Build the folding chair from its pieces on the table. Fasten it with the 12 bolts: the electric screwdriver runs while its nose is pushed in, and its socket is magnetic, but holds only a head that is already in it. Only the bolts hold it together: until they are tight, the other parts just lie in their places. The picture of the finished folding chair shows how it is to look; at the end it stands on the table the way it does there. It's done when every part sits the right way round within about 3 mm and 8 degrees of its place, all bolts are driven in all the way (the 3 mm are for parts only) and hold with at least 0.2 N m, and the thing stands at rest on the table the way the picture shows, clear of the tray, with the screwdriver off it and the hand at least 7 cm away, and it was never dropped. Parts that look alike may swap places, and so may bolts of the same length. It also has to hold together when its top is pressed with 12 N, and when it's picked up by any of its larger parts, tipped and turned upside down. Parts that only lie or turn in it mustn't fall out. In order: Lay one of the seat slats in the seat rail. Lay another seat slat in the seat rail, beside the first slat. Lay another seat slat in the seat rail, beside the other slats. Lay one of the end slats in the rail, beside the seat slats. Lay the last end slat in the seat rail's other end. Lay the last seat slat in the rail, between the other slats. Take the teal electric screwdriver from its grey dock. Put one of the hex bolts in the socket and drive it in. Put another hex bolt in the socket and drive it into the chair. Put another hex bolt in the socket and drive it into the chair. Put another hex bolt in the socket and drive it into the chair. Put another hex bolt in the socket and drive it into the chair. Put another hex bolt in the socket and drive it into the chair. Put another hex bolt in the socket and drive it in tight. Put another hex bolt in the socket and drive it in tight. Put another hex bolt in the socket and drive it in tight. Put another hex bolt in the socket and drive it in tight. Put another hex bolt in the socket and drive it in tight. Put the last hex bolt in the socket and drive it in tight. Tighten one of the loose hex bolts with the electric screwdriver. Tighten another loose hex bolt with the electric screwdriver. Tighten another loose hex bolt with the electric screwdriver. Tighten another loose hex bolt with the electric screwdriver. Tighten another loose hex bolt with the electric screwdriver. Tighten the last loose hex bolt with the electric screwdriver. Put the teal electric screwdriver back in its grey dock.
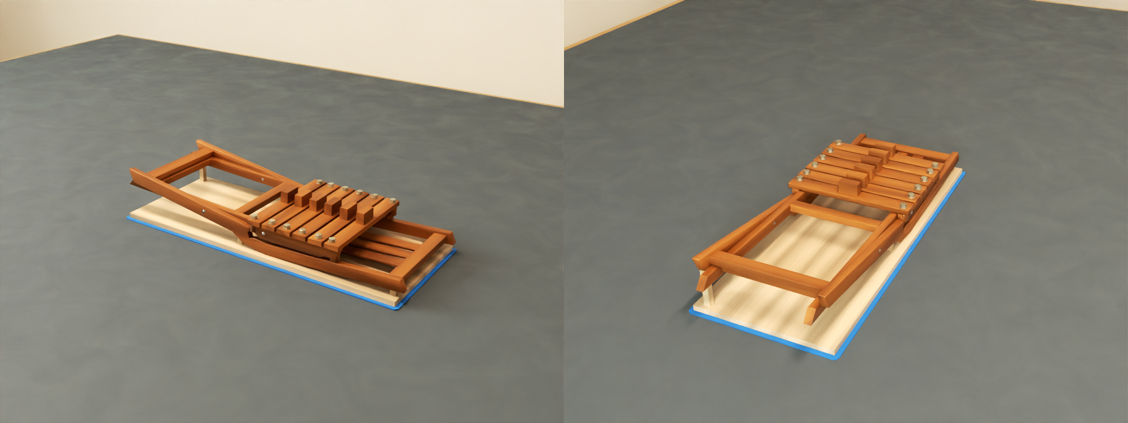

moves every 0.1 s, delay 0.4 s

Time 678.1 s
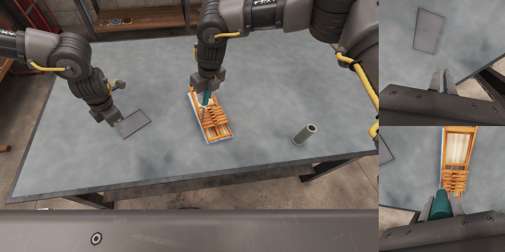C558 R517633362499600501585500553034e566539334 L436644339501600500570500429010e387541323 E500558

R498502506
R499503503500501500500
R499503501
R499502501
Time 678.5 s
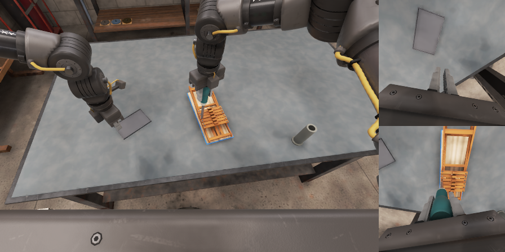C558 R516632365499600501586500550034e564539334 L436644340501600500570500429010e387541323 E500558

R500501499
R501500498
R502500499
R502500501
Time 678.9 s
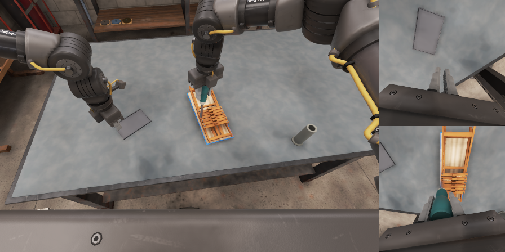C558 R515633366499600501587500549034e562540334 L436644339501600500570500429010e387541323 E500558

R500500501
R499499499
R500499498
R502500499
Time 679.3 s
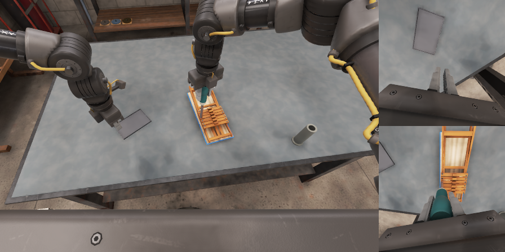C558 R516634366499600501587500549034e563540334 L436644339501600500570500429010e387541323 E500558

R501500501
R499501501
R499501498
R500501496
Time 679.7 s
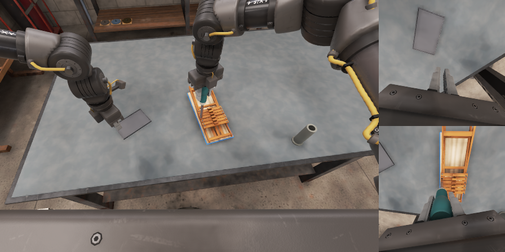C558 R516634366499600501587500549034e563540334 L436644339501600500570500429010e387541323 E500558

R501501498
R500501500
hold
R500501500
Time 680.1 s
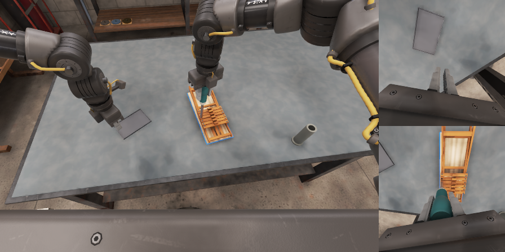C558 R516634366500600501587500549034e563540334 L436644340501600500570500429010e387541323 E500558

hold
hold
hold
hold
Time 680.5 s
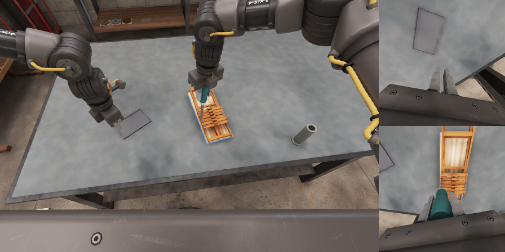C558 R516634366499600501587500549034e563540334 L436644340501600500570500429010e387541323 E500558

hold
hold
hold
hold
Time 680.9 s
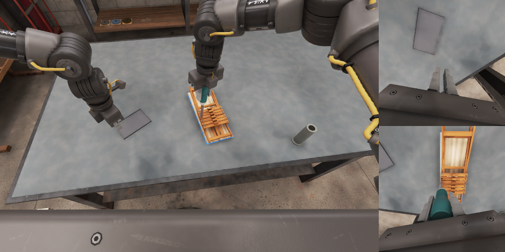C558 R516634366499600501587500549034e563540334 L436644340501600500570500429010e387541323 E500558

hold
hold
hold
hold
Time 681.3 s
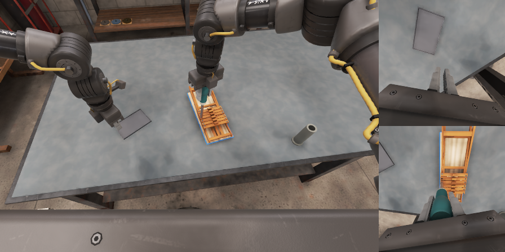C558 R516634366499600501587500549034e563540334 L436644340501600500570500429010e387541323 E500558

hold
hold
hold
hold
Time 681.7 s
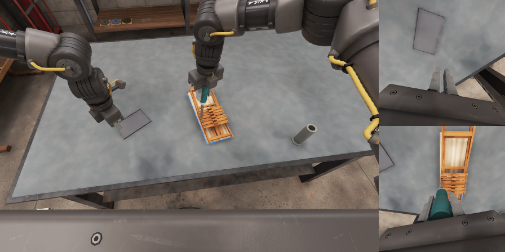C558 R516634366499600501587500549034e563540334 L436644340501600500570500429010e387541323 E500558

R500503500
R500505500
R499506500
R499506500
